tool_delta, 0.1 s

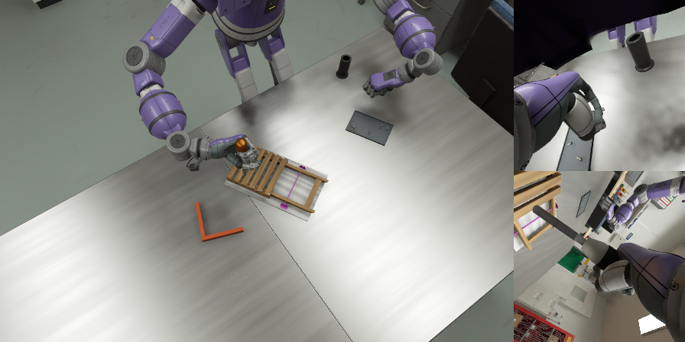R -22 864 451, 74 2 -67, 67 4 74, 0, tips 35 64 103, 20 37 70, 5 35 69, -9 32 63. L 389 1044 829, -8 100 -1, 99 8 -9, 0, tips 18 -41 105, 19 -54 107, 6 -45 62, -10 -43 56. Base. Camera 1100, -3 89 45, 100 3 0

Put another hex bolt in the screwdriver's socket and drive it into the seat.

R497501499500500500500t499502498i501509485m500510487r499512490 L510501476505479496500t501494497i501505497m500500500r500500500
